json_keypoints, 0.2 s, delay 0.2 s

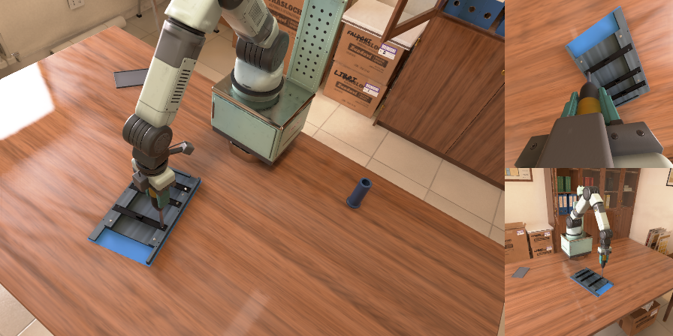R 458 -3 942, 0 0 -100, -13 -99 0, 37. Camera 781 397 1703, -56 -28 -78, -57 81 12
{"arm": {"points": [458.7, -3.0, 1061.7, 461.8, 24.8, 941.6, 454.5, -31.6, 941.8]}}

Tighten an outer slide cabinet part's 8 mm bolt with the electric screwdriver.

{"arm": {"points": [460.7, -3.5, 1070.7, 462.0, 6.5, 950.7, 459.4, -13.4, 950.7]}}
